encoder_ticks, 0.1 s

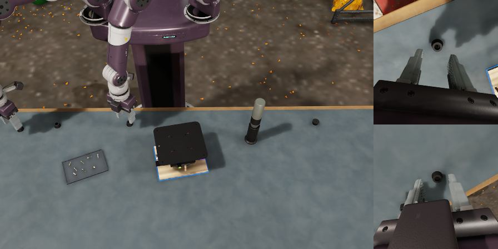R joints 49 60 15 81 0 24 -19, 353 -526 58, 0 0 -100, -51 -86 0, 46. L joints -47 49 30 83 -1 18 18, 333 -104 58, 0 1 -100, 51 86 1, 46. Torso joints 764. Base. Camera 1145 117 1101, -59 1 -81, 2 100 -1
2605,2730,2213,2971,2048,2324,1835,46,1511,2602,2391,2991,2037,2255,2251,46,764,0,0,2048

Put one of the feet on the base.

2605,2730,2213,2971,2048,2325,1835,46,1511,2604,2391,2990,2037,2255,2251,36,764,0,0,2048
